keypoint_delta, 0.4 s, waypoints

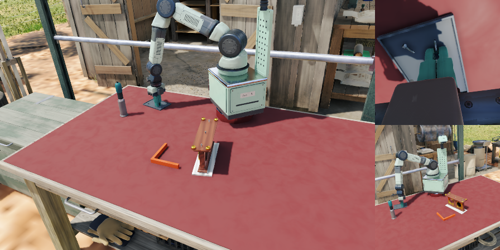R -226 743 1551, -3 100 4, -71 0 -70, 6. Camera 760, -3 50 87, 100 7 0

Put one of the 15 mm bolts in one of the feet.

R476375435503500493504500510
